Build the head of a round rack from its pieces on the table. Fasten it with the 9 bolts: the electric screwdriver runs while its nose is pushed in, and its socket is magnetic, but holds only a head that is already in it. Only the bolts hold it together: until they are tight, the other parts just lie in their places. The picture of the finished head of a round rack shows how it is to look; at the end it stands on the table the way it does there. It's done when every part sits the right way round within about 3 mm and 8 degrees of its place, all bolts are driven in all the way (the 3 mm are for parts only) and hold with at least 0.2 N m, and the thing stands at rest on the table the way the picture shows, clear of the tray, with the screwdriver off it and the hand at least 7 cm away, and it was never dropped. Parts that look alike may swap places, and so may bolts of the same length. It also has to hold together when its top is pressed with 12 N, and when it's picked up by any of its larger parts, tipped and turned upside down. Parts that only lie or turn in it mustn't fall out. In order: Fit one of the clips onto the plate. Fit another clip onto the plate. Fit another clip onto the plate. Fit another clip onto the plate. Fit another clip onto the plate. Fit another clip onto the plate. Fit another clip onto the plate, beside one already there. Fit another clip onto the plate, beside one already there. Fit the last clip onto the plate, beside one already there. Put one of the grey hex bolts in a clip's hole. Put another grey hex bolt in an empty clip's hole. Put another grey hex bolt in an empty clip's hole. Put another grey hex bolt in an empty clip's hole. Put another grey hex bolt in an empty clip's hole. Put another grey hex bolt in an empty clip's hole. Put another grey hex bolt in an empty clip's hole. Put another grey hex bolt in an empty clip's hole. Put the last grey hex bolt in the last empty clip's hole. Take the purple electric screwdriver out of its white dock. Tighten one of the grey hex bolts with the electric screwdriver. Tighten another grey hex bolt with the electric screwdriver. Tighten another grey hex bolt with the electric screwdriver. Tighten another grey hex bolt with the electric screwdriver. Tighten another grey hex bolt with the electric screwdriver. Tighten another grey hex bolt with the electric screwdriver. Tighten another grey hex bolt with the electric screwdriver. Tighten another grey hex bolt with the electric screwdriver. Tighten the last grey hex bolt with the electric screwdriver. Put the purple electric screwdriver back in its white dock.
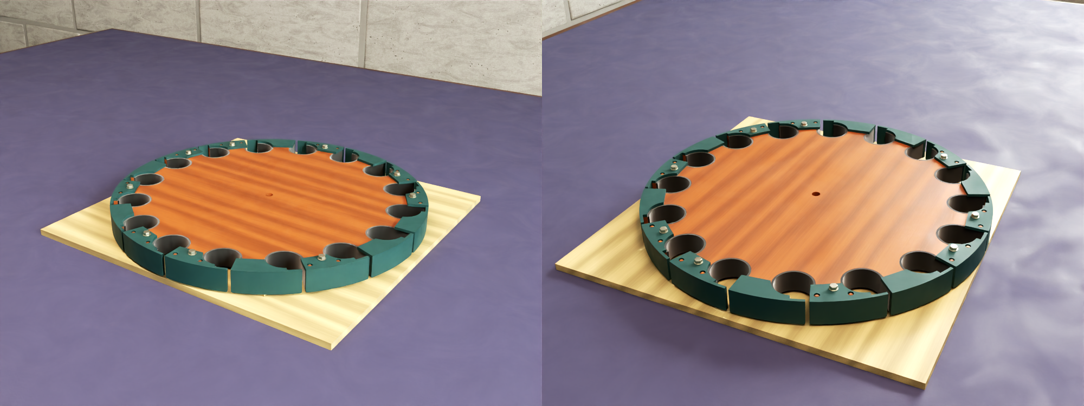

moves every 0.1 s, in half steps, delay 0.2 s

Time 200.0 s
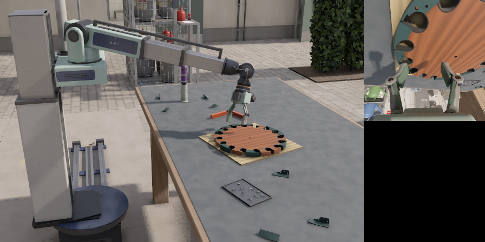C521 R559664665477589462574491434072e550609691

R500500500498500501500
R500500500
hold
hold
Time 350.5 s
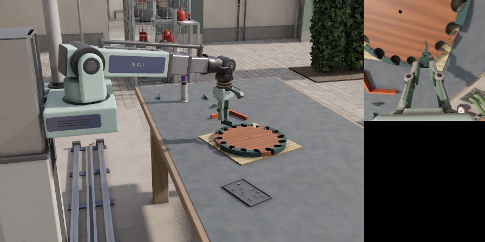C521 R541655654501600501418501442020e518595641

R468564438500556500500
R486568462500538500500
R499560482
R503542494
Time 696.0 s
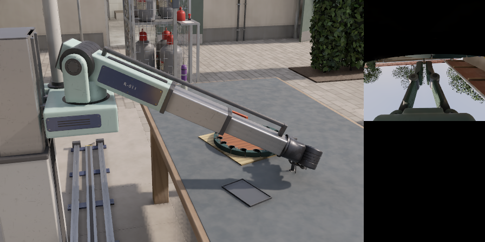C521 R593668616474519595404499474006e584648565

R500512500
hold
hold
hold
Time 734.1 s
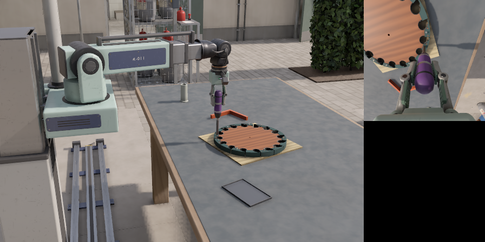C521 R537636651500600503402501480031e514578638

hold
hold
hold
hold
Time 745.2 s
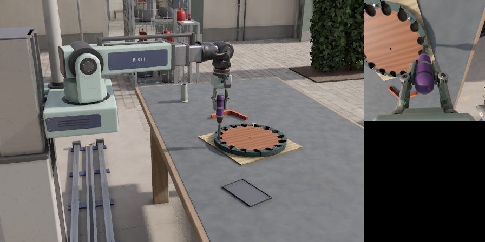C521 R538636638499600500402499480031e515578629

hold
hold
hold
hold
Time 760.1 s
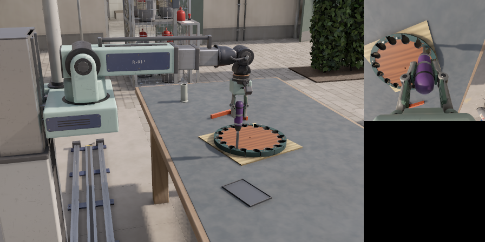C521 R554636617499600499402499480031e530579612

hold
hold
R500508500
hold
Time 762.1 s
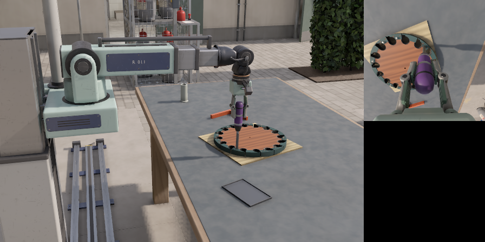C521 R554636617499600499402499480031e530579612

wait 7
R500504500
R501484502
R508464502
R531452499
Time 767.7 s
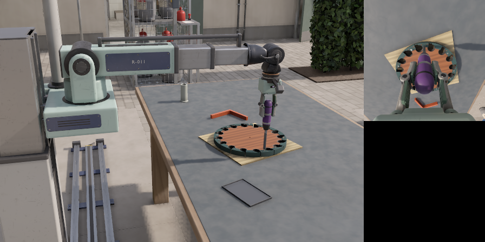C521 R581634613499600500402499480031e556577609

R497506499
R500506500
R500508500
R500510500
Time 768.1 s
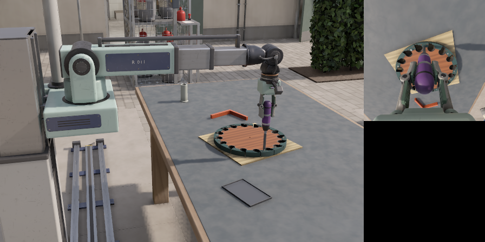C521 R580635613500600500402500480031e555578609

hold
hold
hold
hold
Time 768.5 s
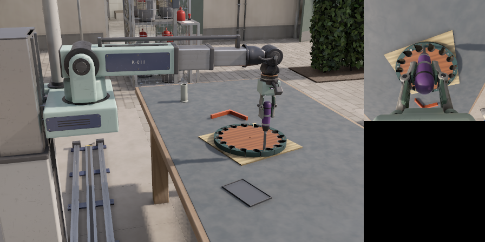C521 R580635613500600500402500480031e555578609

R500506500
hold
hold
R500506500
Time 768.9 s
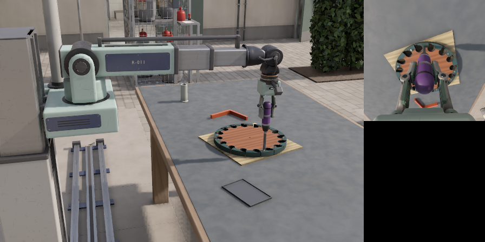C521 R580635613500600500402500480031e555578609

R502508499
hold
hold
hold
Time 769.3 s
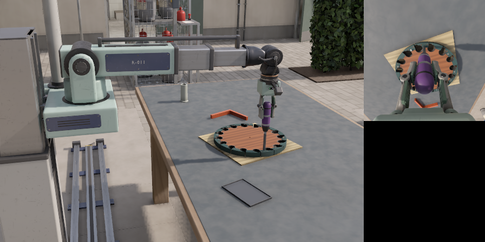C521 R580636613500600500402500480031e555578609

R500506500
hold
hold
hold
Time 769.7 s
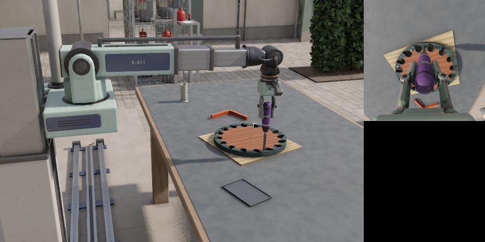C521 R580636613500600500402500480031e555578609

hold
R500506500
hold
hold
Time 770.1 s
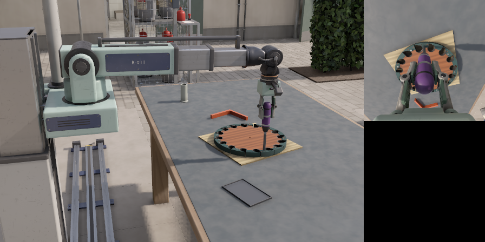C521 R580636613500600500402500480031e555578609

hold
R500506500
R500508500
hold
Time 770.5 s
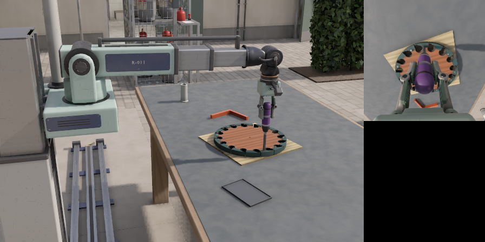C521 R580636613500600500402500480031e555579609

hold
hold
hold
hold
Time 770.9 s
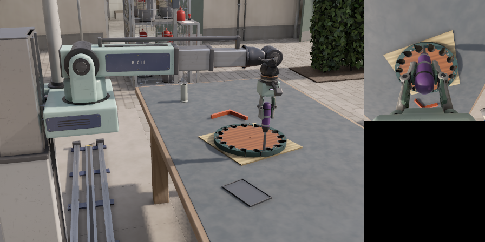C521 R580636613500600500402500480031e555579609

R501508502
hold
hold
hold
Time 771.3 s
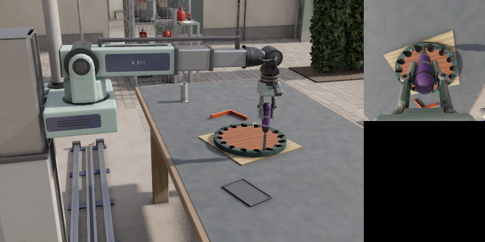C521 R580636613500600500402500480031e555579609

hold
hold
hold
hold
R500508500
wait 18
R500494500
R499474503
R512462509
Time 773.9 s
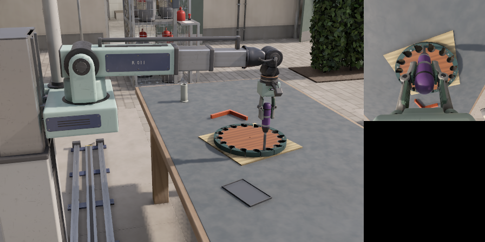C521 R580636613500600500402500480031e555579609

R531458519
R552464528
R564480533
R558496530
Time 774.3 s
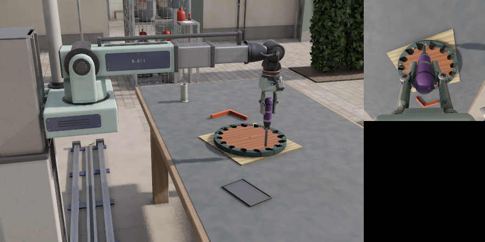C521 R584630615500600500402500480031e559574611

R543510520
R525514512
hold
hold
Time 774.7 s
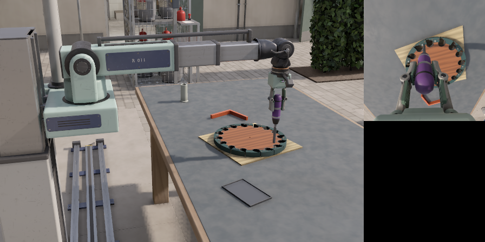C521 R592631619500600500402500480031e567574615

hold
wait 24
R501504497
R500508496499500498500
R500510496
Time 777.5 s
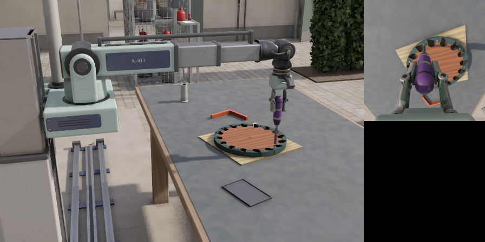C521 R593632619500600500402500480031e567575615

R499510498
R499508498
R500506500
R497504499
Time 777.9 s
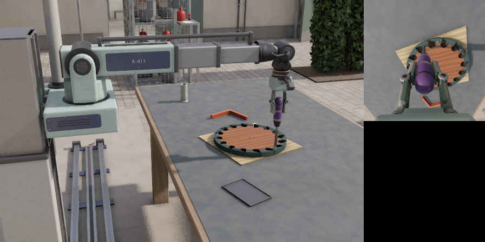C521 R593633619501600500402501480031e567577614

R496502500499500498500
R496504500
R497506499
R500506500
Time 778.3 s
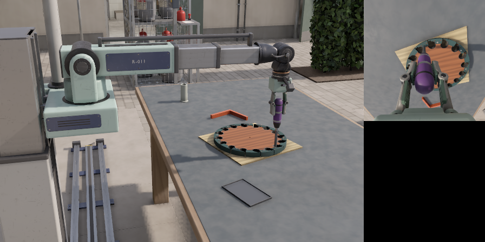C521 R592635619501600499402501480031e566577615

R500508500
R500508500
hold
R502508499
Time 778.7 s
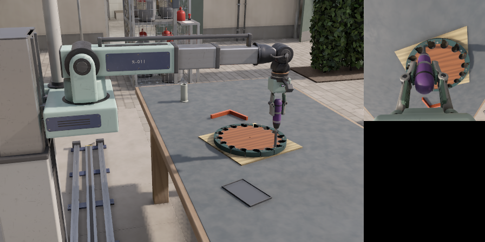C521 R592635619502600499402501480031e566578615

hold
hold
hold
R500506500
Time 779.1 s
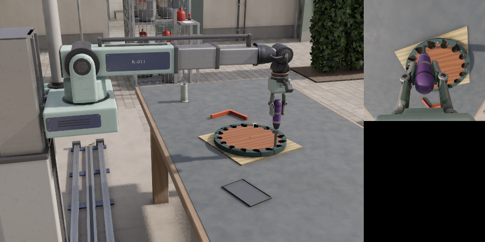C521 R592635619502600499402501480031e566578615

hold
hold
R500508500
hold
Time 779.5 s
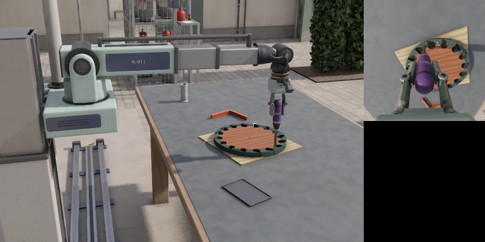C521 R592635619502600499402501480031e566578615

hold
hold
hold
hold
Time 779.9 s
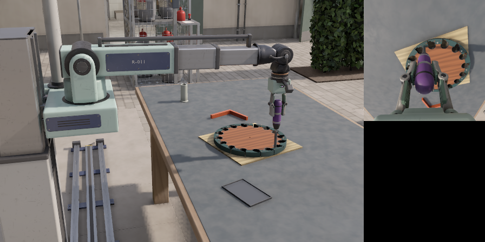C521 R592636619502600499402502480031e566578615

hold
hold
hold
hold
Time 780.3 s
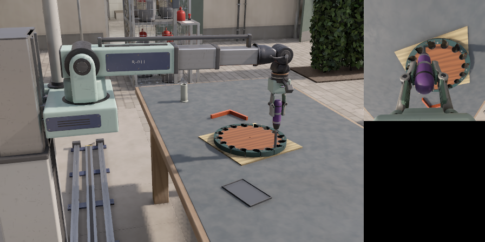C521 R592636619502600499402501480031e566578615

hold
R500506500
hold
R502508499
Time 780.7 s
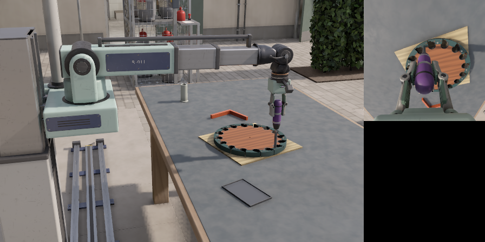C521 R592636619502600499402501480031e566578615

hold
hold
hold
R500506500
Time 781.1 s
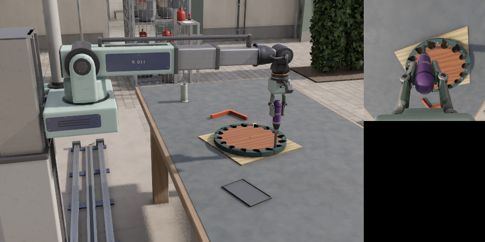C521 R592636619501600499402501480031e566579615

hold
R500508500
hold
hold
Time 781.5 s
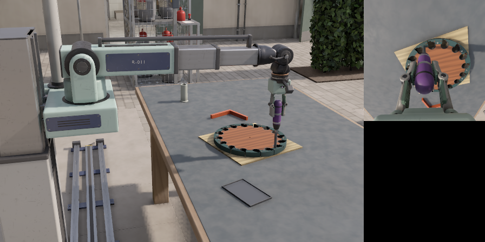C521 R592636619502600499402501480031e566579615

hold
hold
hold
hold
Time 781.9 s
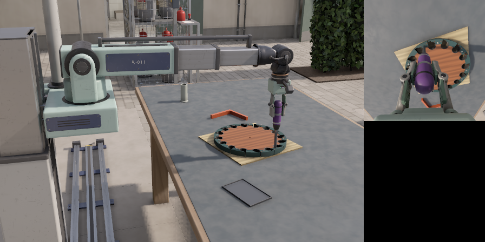C521 R592636619502600499402501479031e566579615

hold
R500508500
hold
hold
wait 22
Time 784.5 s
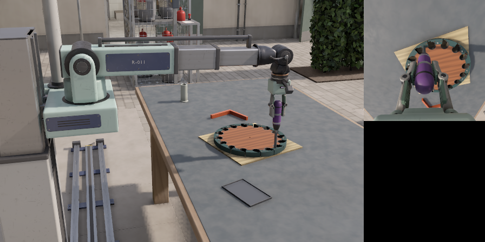C521 R592636619502600499402501480031e566579615

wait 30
R501492502
R502470504
R514454517
R529446541501500502500
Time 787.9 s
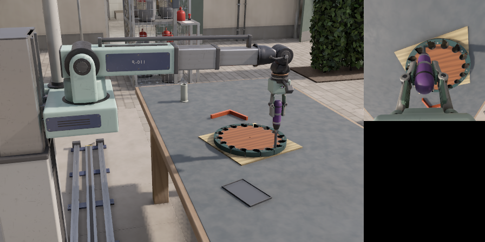C521 R592635619501600499402501480031e566578615

R547454565
R558470585502500504500
R560488588
R551502581504500503500
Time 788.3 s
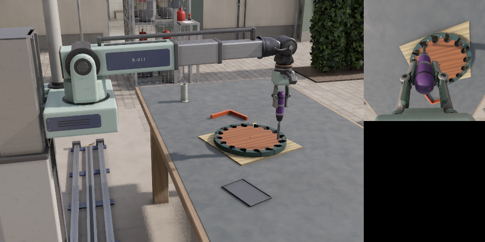C521 R598628627500600499402500480031e573571622

R540518565
R527526545
R514524526
R505514513
